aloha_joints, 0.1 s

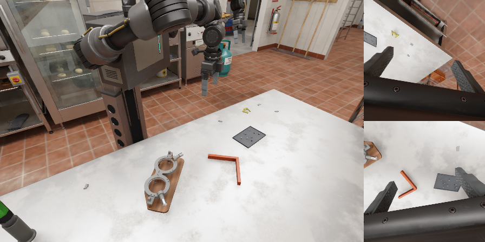R joints 115 6 -98 104 -78 23 -171, 456 -29 275, 0 0 -100, 0 100 0, 110. L joints 1 117 0 105 -62 32 109, 420 549 329, 26 -20 -94, 15 97 -17, 110. Torso joints 706. Base. Camera 714 -734 642, -40 70 -59, 88 48 -2
[0.016, 2.040, -0.006, 1.838, -1.078, 0.550, 1.911, 1.00, 2.003, 0.097, -1.713, 1.813, -1.365, 0.398, -2.988, 1.00, 0.706, 0.000, 0.000, 0.000]

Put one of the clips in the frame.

[0.164, 1.933, -0.158, 1.819, -1.093, 0.532, 1.758, 1.00, 2.003, 0.096, -1.714, 1.812, -1.365, 0.398, -2.989, 1.00, 0.706, 0.000, 0.000, 0.000]
